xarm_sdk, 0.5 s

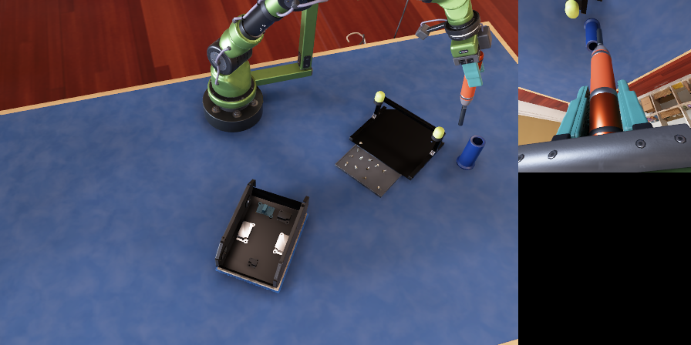R 284 505 280, 26 41 -87, -84 55 1, 35. Camera 962 -178 1086, -55 15 -82, 26 97 0
arm.set_servo_cartesian([284.1, 504.8, 279.9, 179.5, 29.4, -123.5])
arm.set_gripper_position(313)

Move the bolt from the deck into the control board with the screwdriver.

arm.set_servo_cartesian([251.0, 422.3, 274.3, 179.3, 31.8, -125.6])
arm.set_gripper_position(1)
